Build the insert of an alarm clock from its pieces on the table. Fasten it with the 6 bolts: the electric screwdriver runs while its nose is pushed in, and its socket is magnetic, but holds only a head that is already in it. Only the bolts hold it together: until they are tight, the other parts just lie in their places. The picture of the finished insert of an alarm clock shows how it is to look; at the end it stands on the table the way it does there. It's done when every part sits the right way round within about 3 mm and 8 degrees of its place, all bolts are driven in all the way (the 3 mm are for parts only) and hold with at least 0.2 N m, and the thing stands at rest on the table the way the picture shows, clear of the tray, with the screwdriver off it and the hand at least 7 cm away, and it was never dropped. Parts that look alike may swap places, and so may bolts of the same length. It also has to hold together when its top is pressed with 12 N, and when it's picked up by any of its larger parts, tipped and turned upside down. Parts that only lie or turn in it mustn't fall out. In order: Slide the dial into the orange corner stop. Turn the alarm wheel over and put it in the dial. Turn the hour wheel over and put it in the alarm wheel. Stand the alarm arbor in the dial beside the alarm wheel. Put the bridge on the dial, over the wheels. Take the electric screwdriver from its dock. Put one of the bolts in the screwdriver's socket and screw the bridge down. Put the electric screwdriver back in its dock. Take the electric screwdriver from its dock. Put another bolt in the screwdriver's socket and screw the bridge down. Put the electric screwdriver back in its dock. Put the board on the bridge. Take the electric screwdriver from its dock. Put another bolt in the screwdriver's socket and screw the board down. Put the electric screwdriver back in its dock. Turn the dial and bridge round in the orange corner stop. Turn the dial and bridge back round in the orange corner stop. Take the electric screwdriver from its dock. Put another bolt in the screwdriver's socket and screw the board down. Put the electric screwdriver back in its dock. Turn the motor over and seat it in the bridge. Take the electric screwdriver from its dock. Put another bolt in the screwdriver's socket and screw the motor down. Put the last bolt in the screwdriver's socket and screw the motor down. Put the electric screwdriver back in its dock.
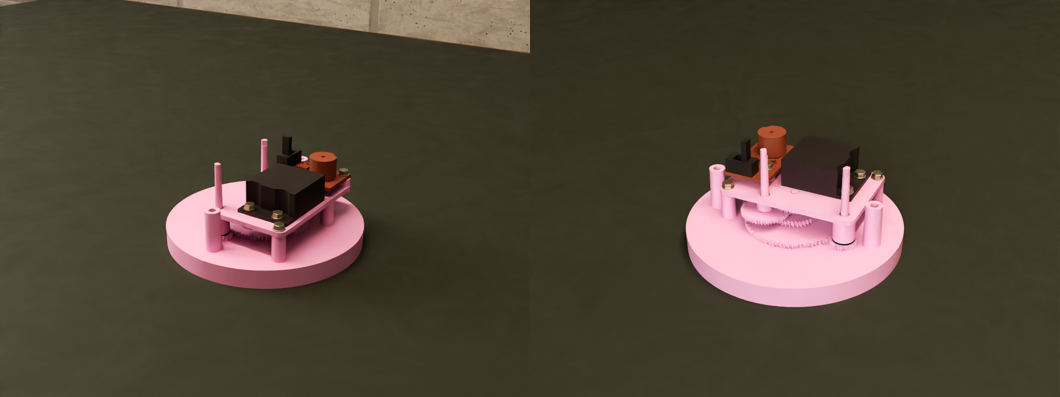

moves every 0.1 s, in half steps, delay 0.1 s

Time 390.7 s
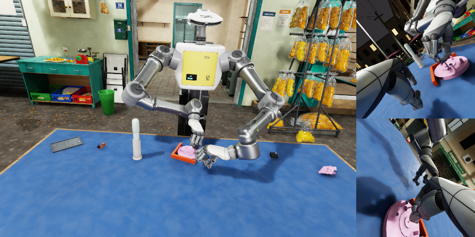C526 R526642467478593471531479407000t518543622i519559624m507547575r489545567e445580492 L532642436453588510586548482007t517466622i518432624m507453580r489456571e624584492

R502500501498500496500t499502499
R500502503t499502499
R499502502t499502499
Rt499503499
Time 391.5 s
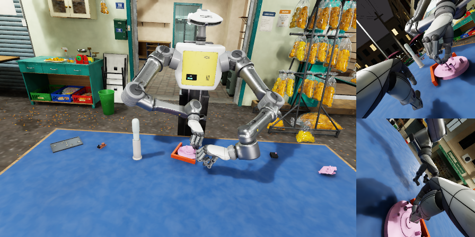C526 R526643467480593471531478408000t518543622i519559624m507547575r489545567e444580492 L532642436453588510586548482007t517466622i518432624m507453580r489456571e624584492

R500498503502500504500t499502500
R502500501502500504500t499502500e510490492
R503500502502500504500t499502499
R502498501503500507500t499503499
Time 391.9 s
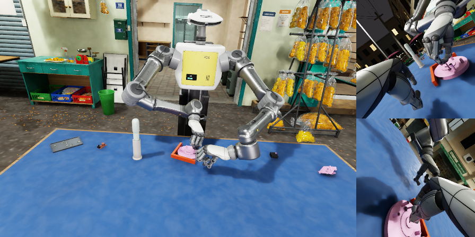C526 R526643467478593472531480407000t518543622i519559624m507547575r489545567e445580491 L532642436453588510586548482007t517466622i518432624m507453580r489456571e624584492

R502498501503500507500t499502499
R503500500504500505500t499502499
R503500500502500504500t499502499
R500500500500500503500t499502499
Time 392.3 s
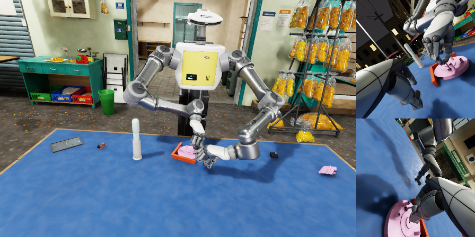C526 R527644467474593474532483407000t518543622i519559624m507547575r489545567e447579490 L532642436453588510586548482007t517466622i518432624m507453580r489456571e624584492

Rt499502500
Rt499502500
Rt499502500
Rt499502499
Rt499502499
Rt499502499
Rt499502499
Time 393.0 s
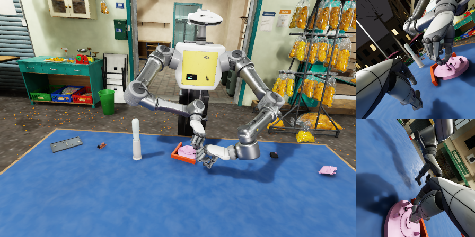C526 R527644467473593474532484407000t518543622i519559624m507547575r489545567e448578490 L532642436453588510586548482007t517466622i518432624m507453580r489456571e624584492

Rt499502499
Rt499502500
Rt499502500
Rt499502500
Rt499502499
Rt499502499
Rt499502499
Rt499502499
Rt499502500
Rt499502500
Rt499502500
Rt499502499
Rt499502499
Rt499502499
Rt499502499
Rt499502499
Rt499502500
Rt499502500
Rt499502500
Rt499502499
Rt499502499
Rt499502499
Rt499502499
Rt499502499
Rt499502499
Rt499502500
Rt499502500
Rt499502500
Rt499502499
Rt499502499
Rt499501500i500499500
Ri500499500
Rt500499500i500501500
Rt500499500
